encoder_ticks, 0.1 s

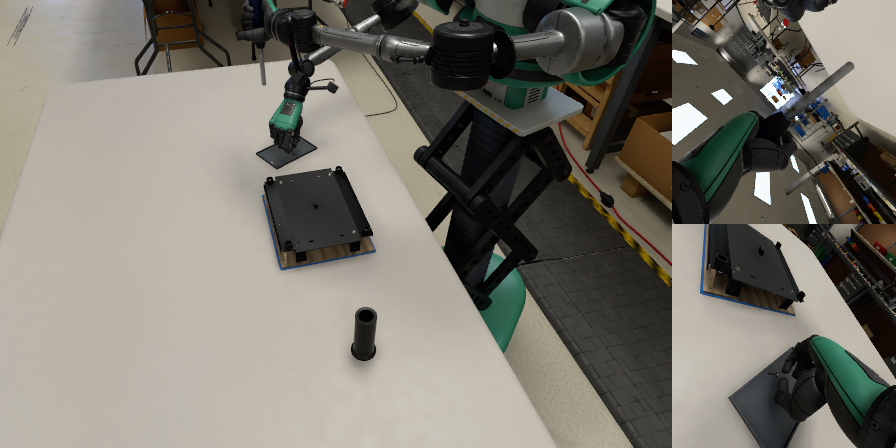R joints -9 54 -7 100 75 -43 -39, 411 -327 15, 3 3 -100, 78 62 5, 0, tips 17 35 107, 19 58 108, 6 43 75, -10 40 66, -21 39 60. L joints 95 -3 -99 68 7 4 -6, 539 -322 388, 78 -62 -7, 62 77 13, 0, tips 35 -64 102, 20 -38 67, 6 -37 67, -9 -33 63, -22 -32 60. Torso joints 310. Base. Camera 865 750 819, -36 -64 -68, -88 48 1
1943,2662,1967,3181,2904,1554,1605,0,17,35,107,19,58,108,6,43,75,-10,40,66,-21,39,60,3129,2013,922,2826,2126,2093,1983,0,35,-64,102,20,-38,67,6,-37,67,-9,-33,63,-22,-32,60,310,0,0,2048

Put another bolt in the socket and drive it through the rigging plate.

1937,2644,1949,3179,2885,1572,1601,0,17,35,107,18,57,108,6,43,75,-10,40,66,-21,39,60,3133,2012,918,2827,2129,2093,1987,0,35,-65,102,21,-45,59,5,-46,58,-11,-43,53,-22,-41,47,310,0,0,2048
